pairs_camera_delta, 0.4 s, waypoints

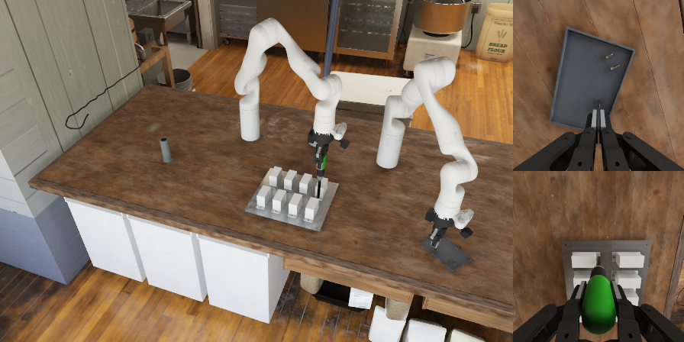R 245 -38 1621, 3 78 62, -39 58 -71, 34. L 628 245 1502, 3 78 62, -70 46 -55, 2. Camera 1190, -3 -78 -62

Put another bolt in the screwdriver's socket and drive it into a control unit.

R: position x=-2 y=+0 z=+1 rotation rx=-0.1 ry=+0.2 rz=-0.3 grip=-10 | L: grip=+4
